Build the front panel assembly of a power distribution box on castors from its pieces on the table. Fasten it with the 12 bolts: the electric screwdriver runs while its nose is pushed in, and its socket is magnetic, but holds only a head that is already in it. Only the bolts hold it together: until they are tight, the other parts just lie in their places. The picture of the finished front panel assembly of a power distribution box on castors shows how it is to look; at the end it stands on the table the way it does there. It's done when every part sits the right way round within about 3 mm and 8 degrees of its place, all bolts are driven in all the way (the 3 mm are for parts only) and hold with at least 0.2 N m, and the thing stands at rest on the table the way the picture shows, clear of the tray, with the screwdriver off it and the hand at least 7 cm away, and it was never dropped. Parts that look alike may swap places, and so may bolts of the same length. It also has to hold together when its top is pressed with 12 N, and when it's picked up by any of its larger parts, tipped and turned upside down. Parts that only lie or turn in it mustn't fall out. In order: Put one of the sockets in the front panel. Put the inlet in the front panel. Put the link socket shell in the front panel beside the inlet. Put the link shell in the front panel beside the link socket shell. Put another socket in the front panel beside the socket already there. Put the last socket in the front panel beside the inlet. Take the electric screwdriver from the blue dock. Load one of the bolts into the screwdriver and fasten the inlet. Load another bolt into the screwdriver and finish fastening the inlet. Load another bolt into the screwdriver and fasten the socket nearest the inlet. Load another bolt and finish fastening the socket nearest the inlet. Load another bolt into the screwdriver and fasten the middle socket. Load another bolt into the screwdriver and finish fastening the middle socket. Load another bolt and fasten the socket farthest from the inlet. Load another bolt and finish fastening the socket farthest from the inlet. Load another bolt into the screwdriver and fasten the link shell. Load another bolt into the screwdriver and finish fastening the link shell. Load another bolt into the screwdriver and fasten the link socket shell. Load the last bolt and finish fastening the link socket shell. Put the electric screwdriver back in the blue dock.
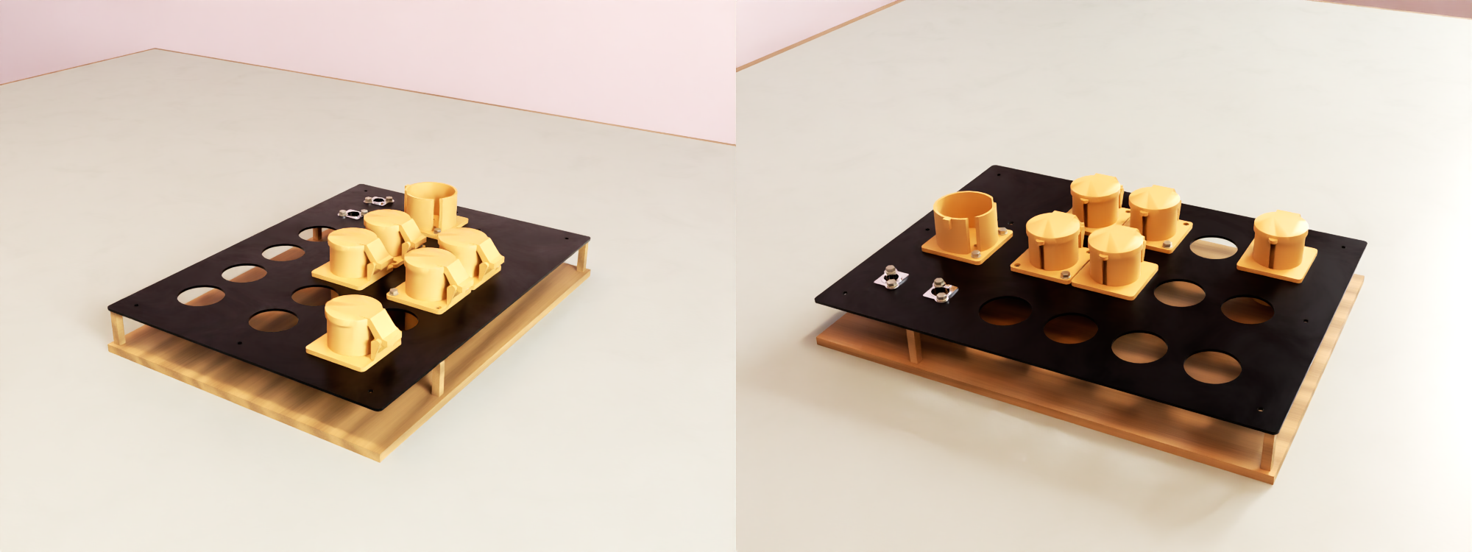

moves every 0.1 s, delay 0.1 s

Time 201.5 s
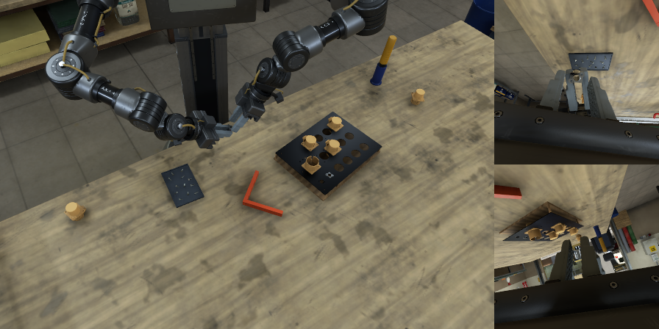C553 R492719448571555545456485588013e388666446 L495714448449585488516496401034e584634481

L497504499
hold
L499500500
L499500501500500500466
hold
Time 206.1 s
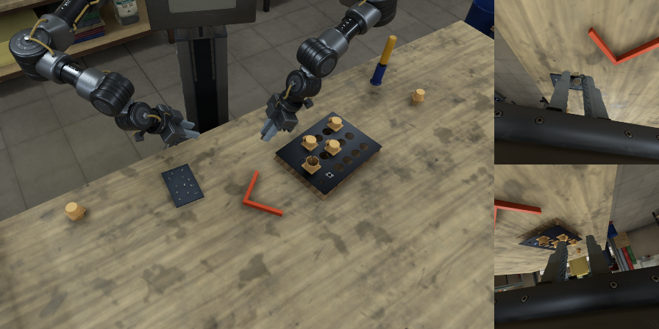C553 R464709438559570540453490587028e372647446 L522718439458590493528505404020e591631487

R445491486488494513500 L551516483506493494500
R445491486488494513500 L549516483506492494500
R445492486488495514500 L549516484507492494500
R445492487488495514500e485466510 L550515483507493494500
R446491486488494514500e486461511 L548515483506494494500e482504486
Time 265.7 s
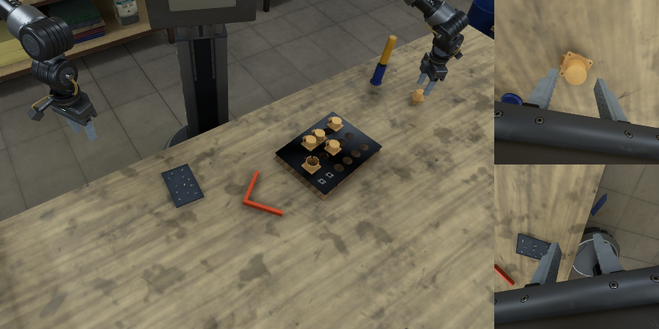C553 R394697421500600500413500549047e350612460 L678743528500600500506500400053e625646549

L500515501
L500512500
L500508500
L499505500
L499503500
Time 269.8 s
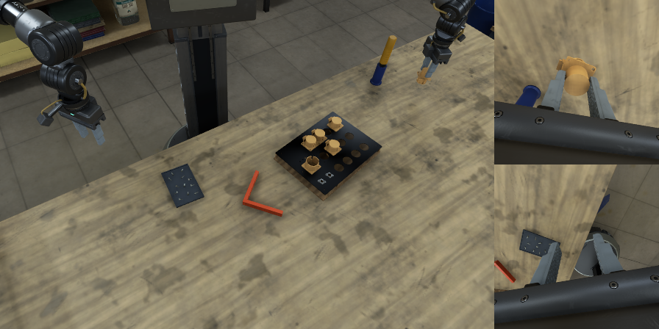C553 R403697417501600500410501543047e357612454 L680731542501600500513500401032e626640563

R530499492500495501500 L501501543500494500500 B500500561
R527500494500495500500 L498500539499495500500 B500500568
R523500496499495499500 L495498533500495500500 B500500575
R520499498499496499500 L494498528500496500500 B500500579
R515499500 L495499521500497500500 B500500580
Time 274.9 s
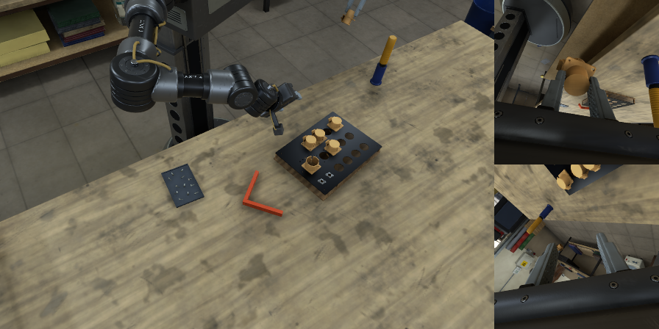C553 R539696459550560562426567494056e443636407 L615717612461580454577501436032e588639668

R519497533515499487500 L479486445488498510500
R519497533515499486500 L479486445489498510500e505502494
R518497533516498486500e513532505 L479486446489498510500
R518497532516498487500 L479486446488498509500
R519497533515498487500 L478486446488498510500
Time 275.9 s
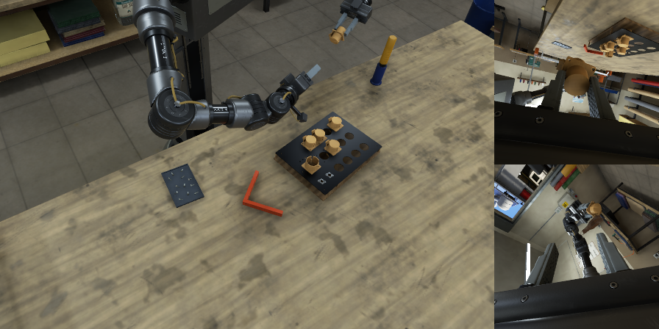C553 R559693490559503580458586527056e458667414 L593704559443542429579503438032e594647659

R515499523 L479486447489498510500e510519478
R513499517500500499500 L479486446488498510500
R508500510 L480486446488498510500
R503500505 L479486446488498510500
L480486449489498509500
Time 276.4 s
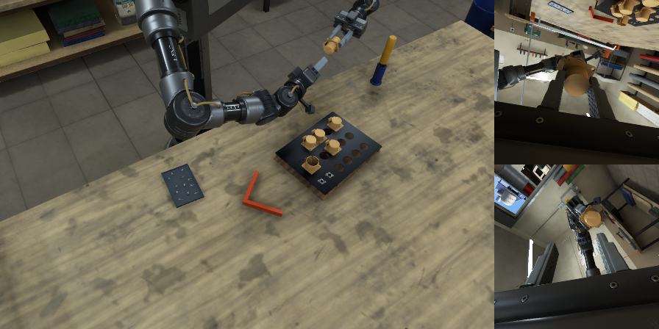C553 R565693499559500581460587529056e466673418 L583698533440518422580505440032e599657647

L482488454490498508500e505525469
R500500500 L486491463492498507500
L490494474494498505500
L495497485497499503500
L498498493
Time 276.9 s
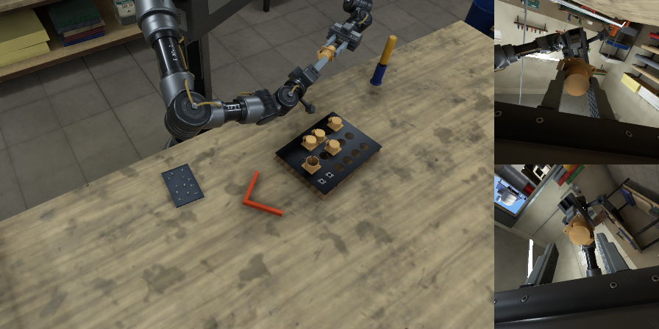C553 R565693499559500581460587529056e467673418 L575693515441501419580507441032e601668634

hold
hold
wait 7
R502500503
R504500507500501500500
R507500512
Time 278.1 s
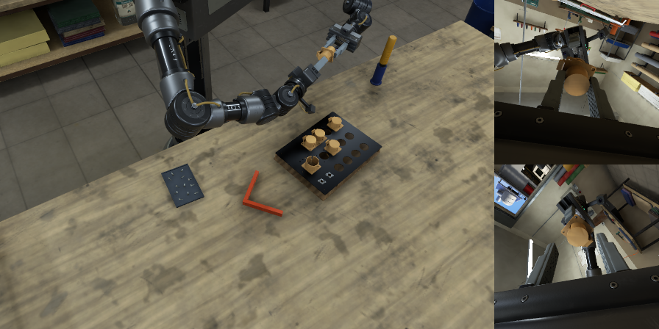C553 R565693499559500581460587529056e467673418 L575693514441500419580507441032e601669632

R509500515500502501500e512502506
R509499515
R508499513500502500500
R506500509500501500500
R505500507
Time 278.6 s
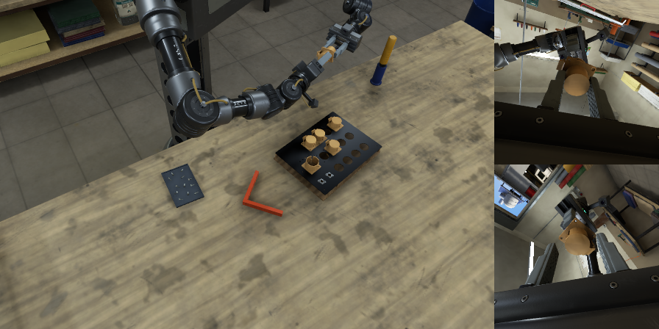C553 R569693506561501579460587530056e472674421 L575693514441500419580507441032e601669632

hold
hold
R500500501
R500500501500500500460
R500500501500500500460
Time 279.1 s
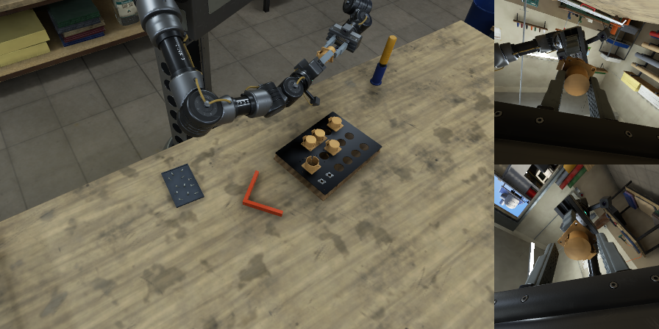C553 R571693508561501579460586530056e474675422 L575693514441500419580507441032e601669632

R500500500500500500460
R500500500500500500460
R500499500500500500490
R500499500500500500490
R500499500500500500490
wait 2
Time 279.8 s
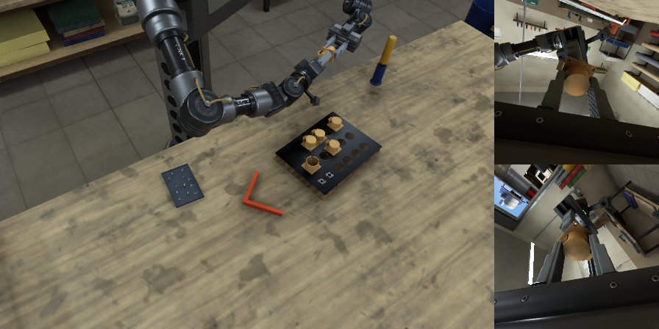C553 R571693508561501579460586530036e474675422 L575693514441500419580507441032e601669632

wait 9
L500500501500500500515
hold
hold
L500500500
hold
hold
hold
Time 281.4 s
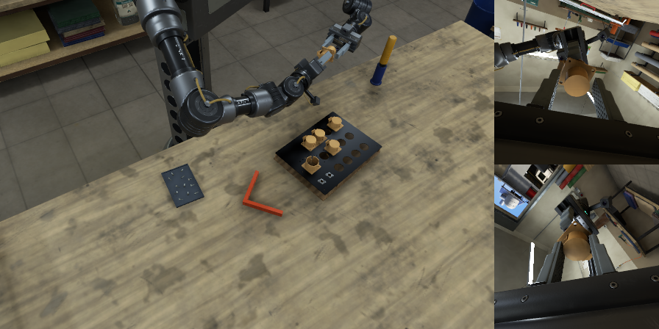C553 R571693508561501579460586530036e474675422 L575693514441500419580507441047e601669632

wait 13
R498500498 L501500502
R495500493 L504500506
R491501486499501501500 L509500513
R490504479496501503500 L514500521
R493508476492502507500 L518500525502501497500
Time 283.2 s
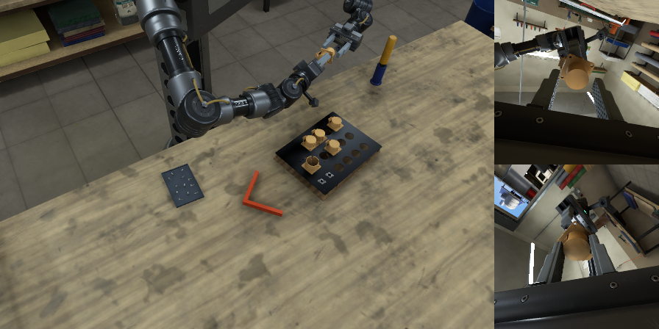C553 R569693505562501579459586530036e472674421 L577693517441500419580507441047e601669634

R499512476488503510500 L522501526505502493500
R503514477486504513500e503468489 L523501523508504490500
R505515478485504514500 L521503519510505487500
R505514478485504514500 L519503515511506486500
R505514478484504513500 L518503514512506485500
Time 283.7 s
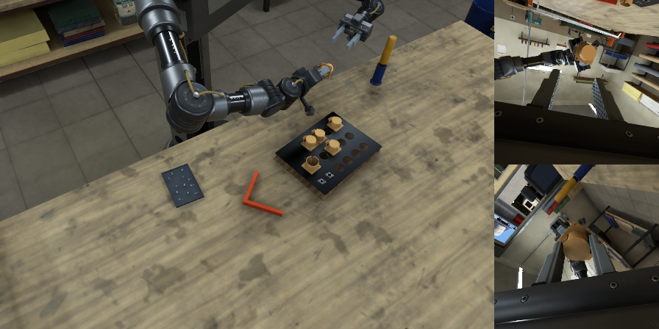C553 R568699494563527573446582517036e470662415 L587694528438515423578503438047e602659640

R504515477484504513500 L517503514512506485500e509466492
R503515477484504513500 L518502514512506484500
R504515476485504514500 L518502514512506484500
R504514477485504514500 L518502514512506485500
R504514477485504514500 L518503514512506485500
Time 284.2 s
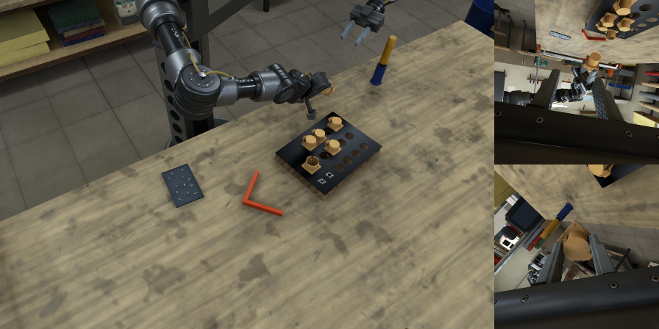C553 R570707483558558558429570501036e476648415 L596695535439545434572495430047e606643637

R504513477484504513500 L519503515512506485500
R503513477484504513500e526473513 L519502515512505485500
R503512476484504513500 L519502515512505485500
R503513476485504514500 L519502514512506484500
R503513476485505514500 L520503514512506484500
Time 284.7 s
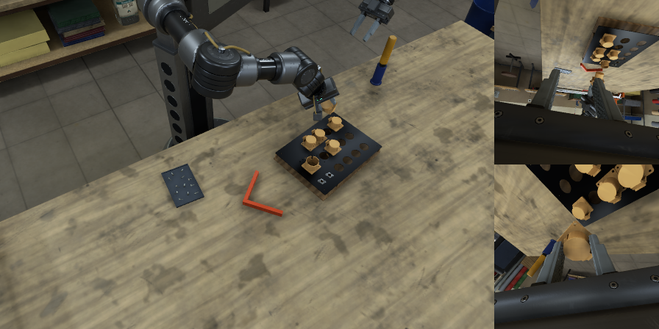C553 R572713471544582536414550491036e488636420 L606696542449570451564492423047e608630631

R503512477485505513500 L520501514512506485500
R502511477484504513500 L520501515512506485500
R501513477484504514500 L520501515513506485500
R501514477485504514500 L520501515512505484500
R501518477485504513500 L521500514512505484500
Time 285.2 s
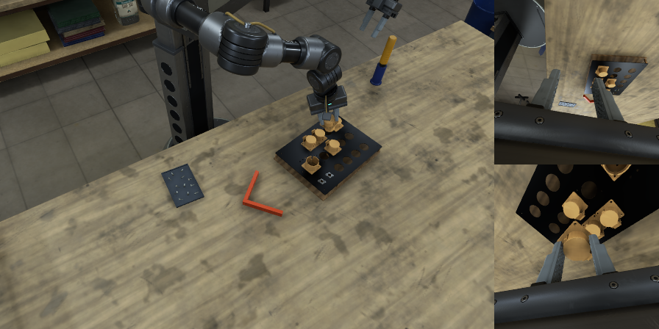C553 R573720459525596510404526488036e503629431 L616697550466589471553493416047e608620623

R501522479487503511500 L521500514512506485500
R501527485490502508500 L520500514512506485500
R500531492494501505500 L520500514512506485500
R500528498 L518499513511505486500
R500521500e504512505 L514498510508504490500e497489489
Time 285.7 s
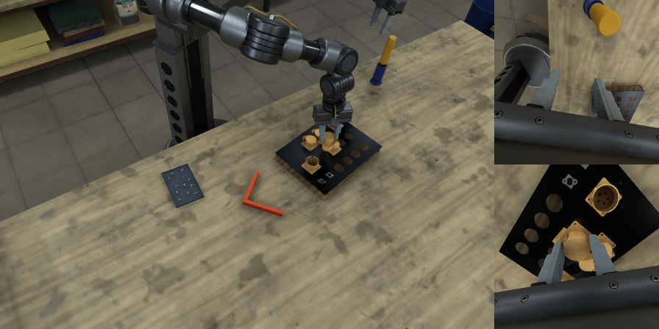C553 R573731450508599491401507490036e515634444 L627697557490599492544497410047e608613616

R500513500 L509498507505502493500
hold
R500501501
hold
hold
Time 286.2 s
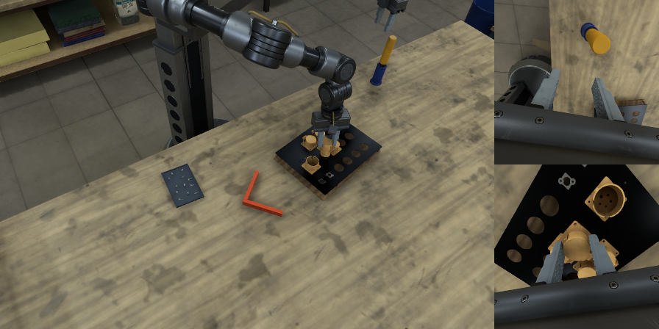C553 R573737450507599490401506489036e516638446 L631697560500600500540500408047e607610613

hold
hold
hold
hold
L500500500
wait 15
R499501499
R499502499
R499503499501500500500
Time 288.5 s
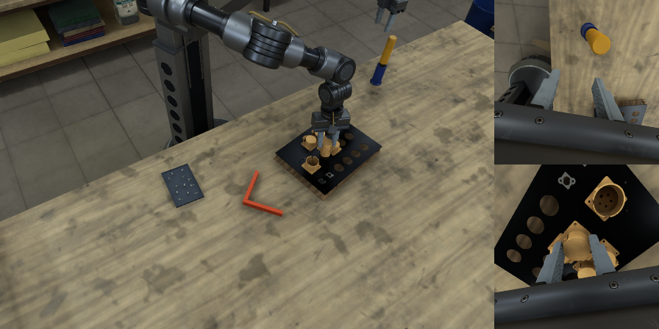C553 R573738450507599491401506489036e516638446 L631697560500600500540500408047e607610613

R499503499
R499504499
R500504500
R500503500
R500502500
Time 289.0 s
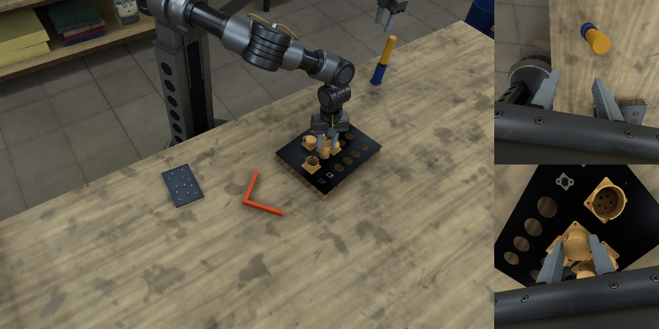C553 R573740450507599491401506489036e516639446 L631697560500600500540500408047e607610613

R500502500
R499501501
R499501502
R498501501
hold
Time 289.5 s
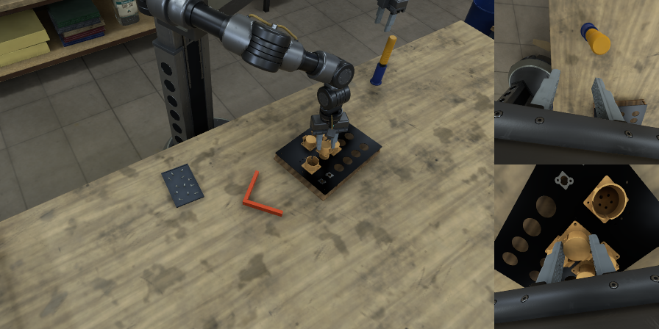C553 R573741450508599491401507489036e516640446 L631697560500600500540500408047e607610613

hold
R500501500501500501500
R500501499503500502500
R501501499504500504500
R501501498505500505500
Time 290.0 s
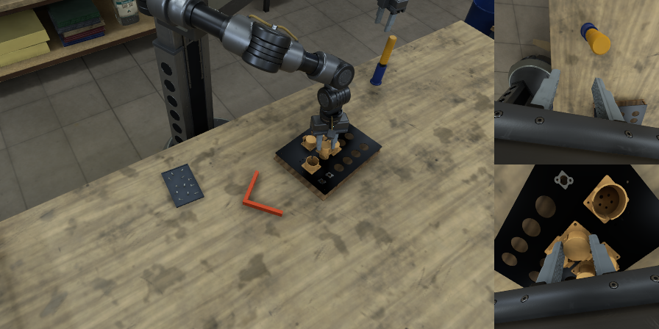C553 R573741450507600493401506490036e516641446 L631697560500600500540500408047e607610613

R502502498504500505500
R501501498504500504500
R501500498
hold
R500500499500500500500
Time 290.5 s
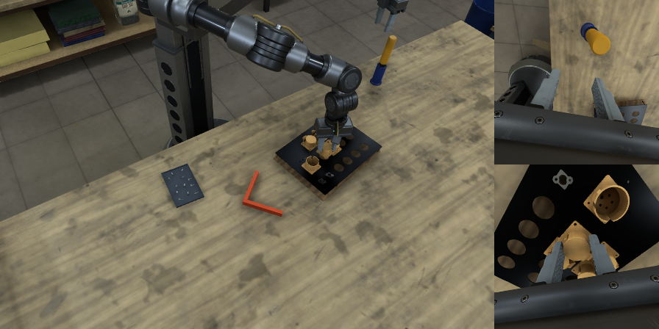C553 R574742449500600500401500490036e519643450 L631697560500600500540500408047e607610613

hold
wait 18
R500500500
R500502500
R500505500
R500509500
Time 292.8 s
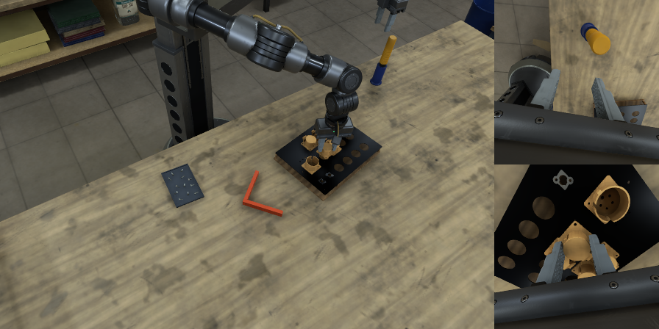C553 R574742449500600500401500490036e519643450 L631697560500600500540500408047e607610613

R500510500
R499510500
R499508500
R499506500
R500504500
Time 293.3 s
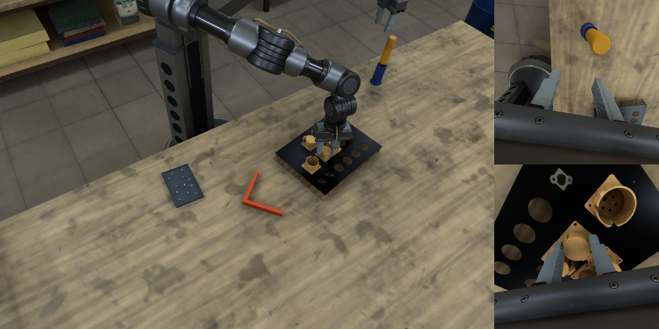C553 R574747449500600500401500490036e519647452 L631697560500600500540500408047e607610613

hold
hold
hold
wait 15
R500501500500500500514
R500501500500500500505
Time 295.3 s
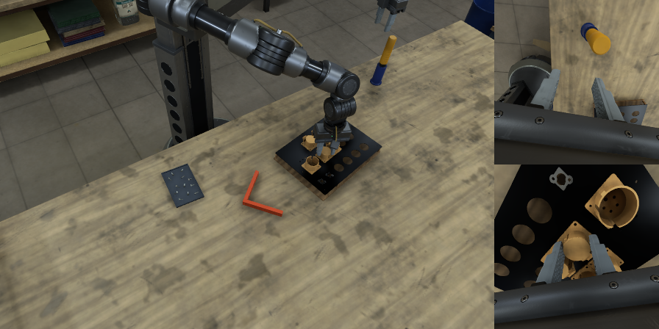C553 R574747449500600500401500490036e519648452 L631697560500600500540500408047e607610613

hold
hold
hold
hold
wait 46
R499498500 L501500500500500500509
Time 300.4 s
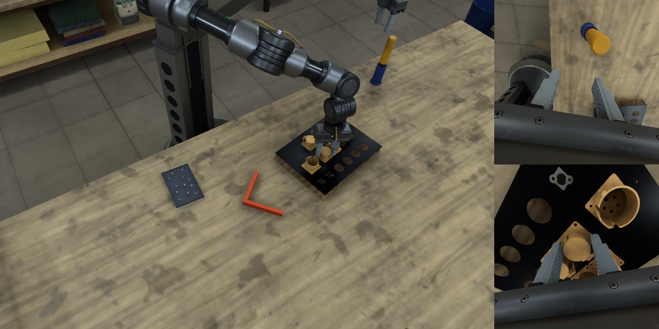C553 R574748449500600500401500490041e519648452 L631697560500600500540500408047e607610613

R499494500 L505501499500499500500
R500490499 L512502498500498500500
R500486500 L521504497500496500500
R500480500 L527506497500495500500
R500470499 L527510497500495500500
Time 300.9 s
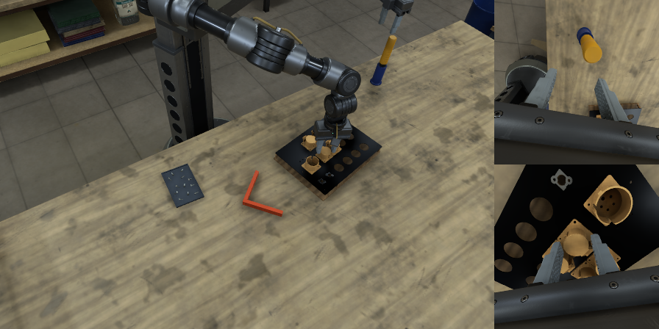C553 R574743449500600500401500490041e519645451 L637698559500600500544500410056e607611611

R496464497 L522511497500496500500
R487460492 L512511499
R476463487501499500500 L503508499500499499500
R466469480501498500500e469469465 L499505500
R460476476500497500500
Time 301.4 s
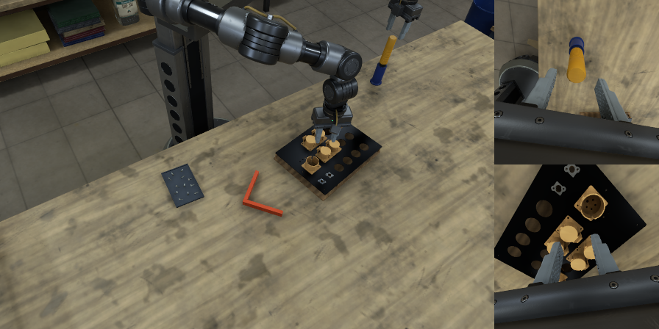C553 R568726446500600500401500489041e513632442 L644703558499600500548500412056e608615604

R457479475500497501500
R458479475500497501500
R458479475
R457478475500498500500
R457478475501497500500
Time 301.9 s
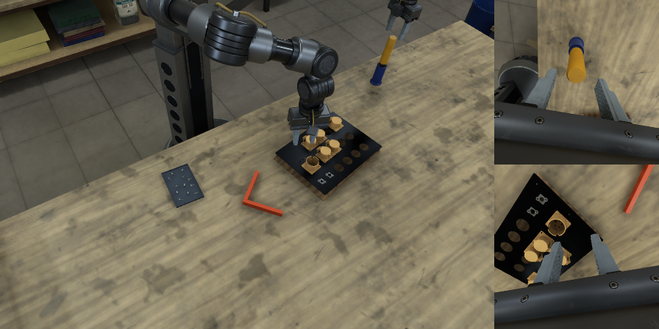C553 R547715434500600500401500484041e494620426 L644703558500600500548500412056e608615605

R457479475e457481479
R458479474500497501500
R459479475500497501500
R458479475500497501500
R460479476500498500500
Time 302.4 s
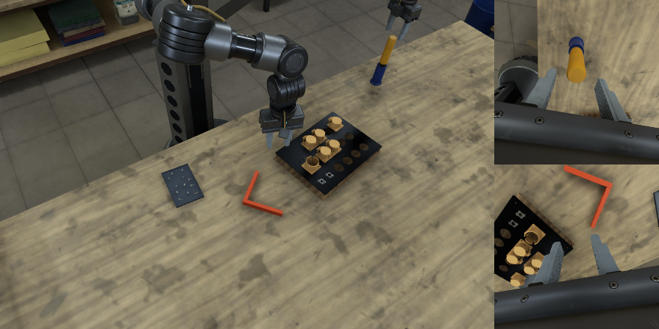C553 R526705421500600500402500479041e472612416 L644703558500600500548500412056e608615605

R464482479500498500500
R470486483
R480490488500499501500
R489493493500499501500
R495497497
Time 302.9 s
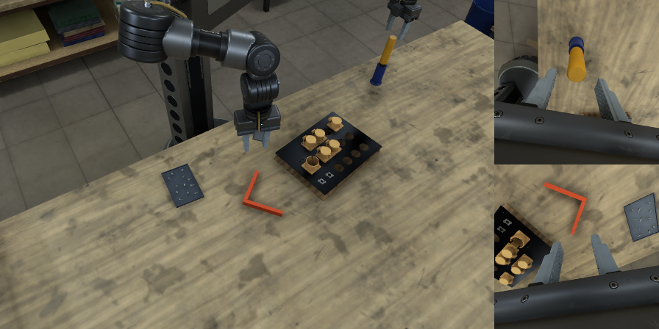C553 R511697413500600500403500477041e454608412 L644703558500600500548500412056e608615605

hold
hold
hold
hold
hold
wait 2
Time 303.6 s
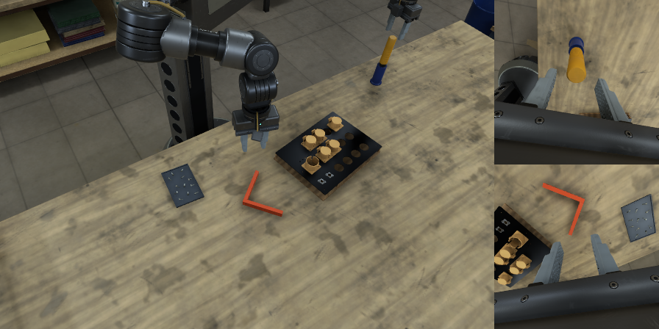C553 R510697412500600500403500476041e452608412 L644703558500600500548500412056e608615605

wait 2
L500502500
L500507500
L499513500
L499519500
L499523500
L500525500
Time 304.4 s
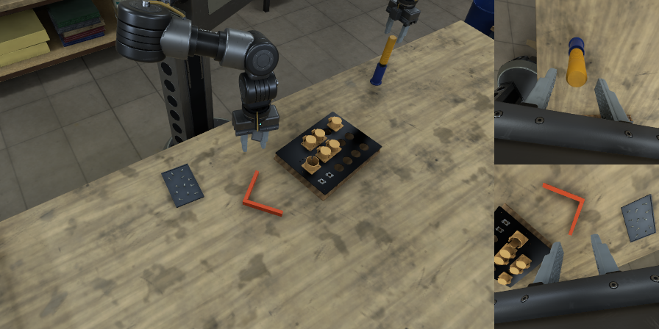C553 R510697412500600500403500476041e452608412 L644707558500600500548500412056e609618604

L500526501
L500526500
L500525500
L500521500
L500514500
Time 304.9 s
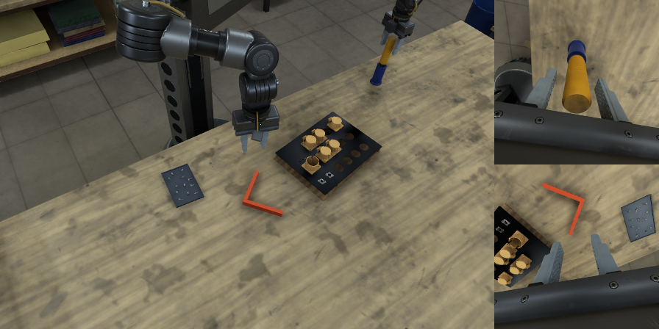C553 R510697412500600500403500476041e452608412 L644720558500600500548500412056e610626603

L500506500
hold
hold
L499500500500500500460
L500500500500500500460
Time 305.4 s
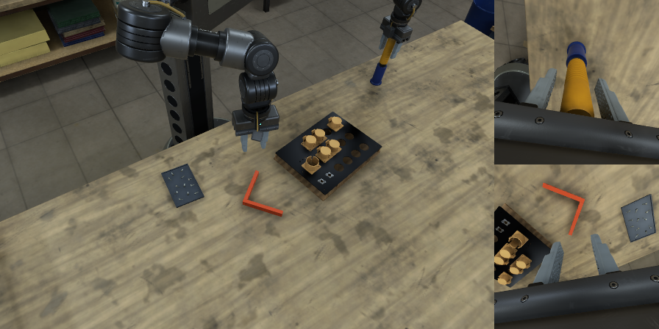C553 R510697412500600500403500476041e452608412 L644724558500600500548500412056e611628603

L500500500500500500460
L500500501500500500462
L500500500
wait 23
L500497500
L500493500
L500485500e499487500
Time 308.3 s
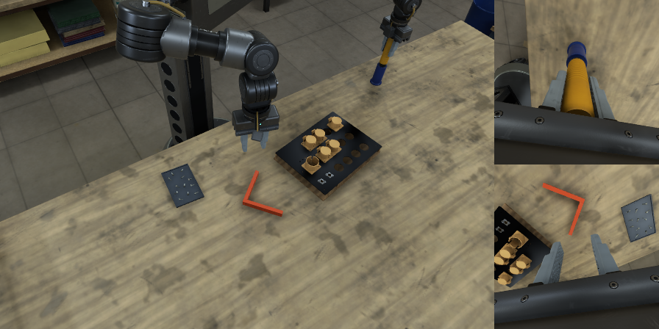C553 R510697412500600500403500476041e452608412 L644724558500600500548500412030e611628603

L499476500
L499471499
L499471500
L500471500
L500471500
